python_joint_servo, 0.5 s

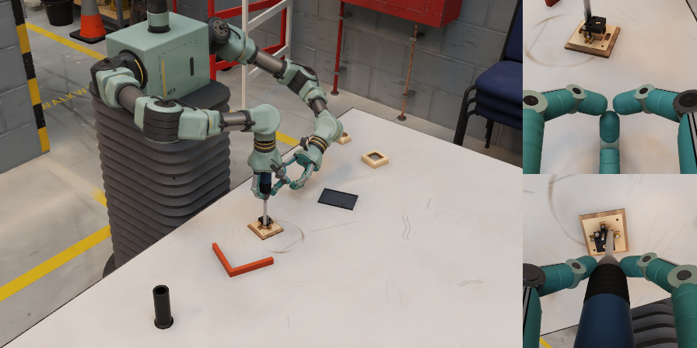R joints 98 24 -105 96 -111 91 8, 510 -87 149, 0 3 -100, -82 -57 -2, 24, tips 0 -21 145, 17 9 144, -17 9 145. L joints 45 45 -63 92 -77 59 -150, 475 88 58, 1 -89 -47, -86 -24 44, 7, tips 0 12 133, 10 -6 133, -10 -6 132. Torso joints 339. Base. Camera 1404 -1256 1204, -51 65 -56, 78 62 2
right.servo_j([1.708, 0.421, -1.826, 1.668, -1.933, 1.594, 0.139])
right.gripper.move(0.024)
right.move_thumb(0.000, -0.021, 0.145)
right.move_index(0.017, 0.009, 0.144)
right.move_middle(-0.017, 0.009, 0.145)
left.servo_j([0.782, 0.789, -1.097, 1.606, -1.352, 1.033, -2.622])
left.gripper.move(0.007)
left.move_thumb(0.000, 0.012, 0.133)
left.move_index(0.010, -0.006, 0.133)
left.move_middle(-0.010, -0.006, 0.132)
torso.move(0.339)
base.move(0.000, 0.000, 0.000)

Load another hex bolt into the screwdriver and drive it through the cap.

right.servo_j([1.707, 0.421, -1.827, 1.667, -1.932, 1.595, 0.137])
right.gripper.move(0.009)
right.move_thumb(-0.001, -0.001, 0.135)
right.move_index(-0.003, -0.004, 0.131)
right.move_middle(0.005, -0.007, 0.129)
left.move_index(0.010, -0.005, 0.132)
